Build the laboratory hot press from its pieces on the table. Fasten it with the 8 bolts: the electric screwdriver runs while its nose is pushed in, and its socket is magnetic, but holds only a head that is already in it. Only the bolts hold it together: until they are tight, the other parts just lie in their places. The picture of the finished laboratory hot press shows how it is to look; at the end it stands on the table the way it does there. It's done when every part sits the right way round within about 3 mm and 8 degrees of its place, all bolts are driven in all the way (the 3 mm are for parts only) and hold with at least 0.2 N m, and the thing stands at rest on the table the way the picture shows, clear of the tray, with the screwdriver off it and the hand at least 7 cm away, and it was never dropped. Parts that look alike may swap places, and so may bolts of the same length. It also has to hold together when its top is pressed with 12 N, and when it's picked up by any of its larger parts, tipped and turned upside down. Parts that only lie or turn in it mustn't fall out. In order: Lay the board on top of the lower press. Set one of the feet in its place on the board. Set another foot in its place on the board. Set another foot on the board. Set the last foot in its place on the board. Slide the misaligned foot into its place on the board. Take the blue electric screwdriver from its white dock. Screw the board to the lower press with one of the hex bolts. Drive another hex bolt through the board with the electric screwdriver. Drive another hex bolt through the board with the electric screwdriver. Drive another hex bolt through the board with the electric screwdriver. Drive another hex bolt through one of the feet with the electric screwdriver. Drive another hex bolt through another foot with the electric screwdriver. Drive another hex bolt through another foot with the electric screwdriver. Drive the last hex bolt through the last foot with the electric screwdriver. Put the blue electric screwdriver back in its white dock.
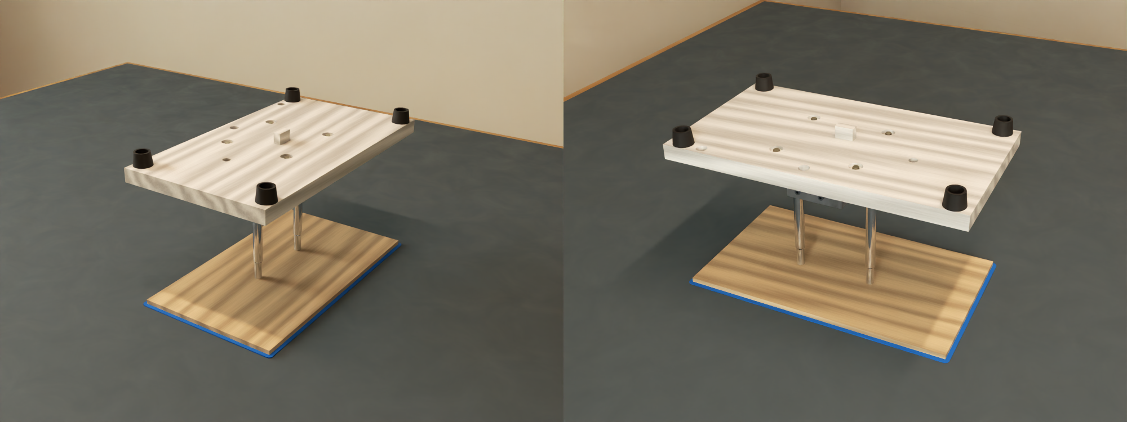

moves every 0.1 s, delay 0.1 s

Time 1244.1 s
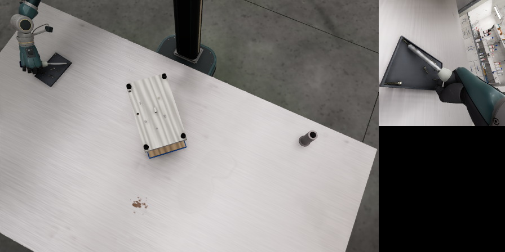C572 R328822418466590475549494413000t535564602i520537568m506537568r491533563l478531560e370755517

R506499495486491496500
R506499495486491496500l500511487
R506498494486490497500
R507498494486490497500
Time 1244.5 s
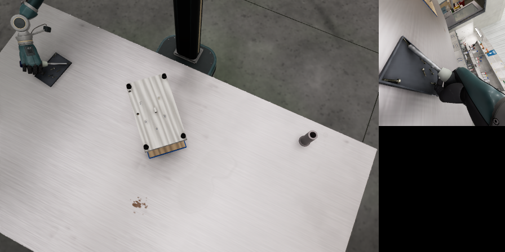C572 R329822415476585454558475423000t535564602i520538568m506536567r491533563l478531560e374763514

R506498495487491496500m500507490
R505498497490494497500r498509492
hold
hold
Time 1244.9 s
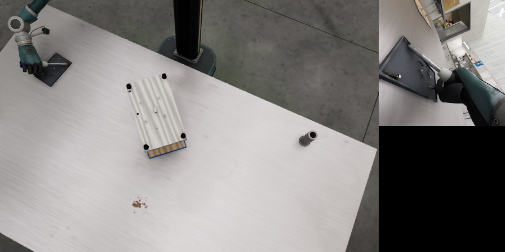C572 R331821412484579441562462432000t535564602i520538568m506536567r490533563l478531560e377767509

R503499501500499501500i500507491m499507491
Rl499511488
hold
hold
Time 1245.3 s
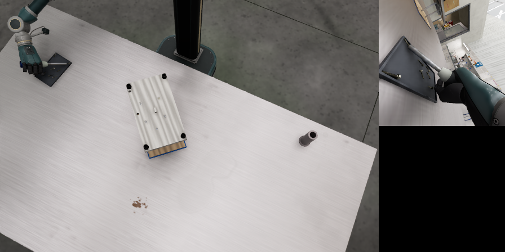C572 R331821412484579441563462432000t535564602i520538568m505536568r490533563l478531561e377767509

hold
Rm500507491r499509491
hold
Ri501507490
Rr500509491
